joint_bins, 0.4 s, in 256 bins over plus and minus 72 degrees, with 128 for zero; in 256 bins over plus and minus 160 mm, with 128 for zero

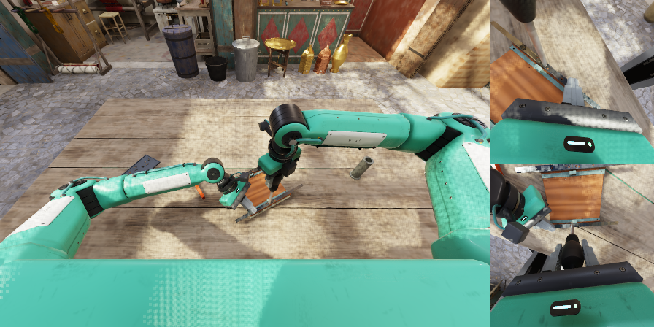R joints 81 34 -83 128 -94 96 57, 412 -90 201, 0 0 -100, 59 -81 0, 38. L joints 50 34 -79 113 90 -60 126, 376 -27 53, -35 -63 -70, -87 49 -1, 0. Torso joints 622. Base. Head 0 52. Camera 129 0 645, 61 0 -79, 0 -100 0

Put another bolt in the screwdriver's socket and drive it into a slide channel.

128 129 128 128 128 128 127 65 128 128 128 128 128 128 128 0 128 128 128 128 128 128
